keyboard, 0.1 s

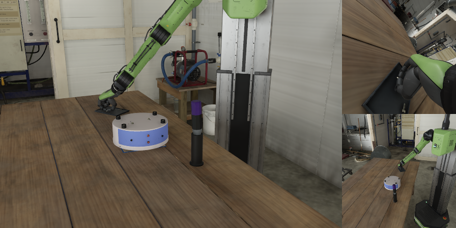R -324 508 1625, -1 96 28, -94 -10 32, 0, tips 18 40 104, 19 55 107, 7 45 62, -10 43 56. Base. Camera 508, 0 31 95, 100 1 0

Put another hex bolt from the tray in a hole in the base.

> r3 s1 q1 j1 thumb 0 -1 0 index -1 1 0 middle 0 0 1 ring 0 0 1
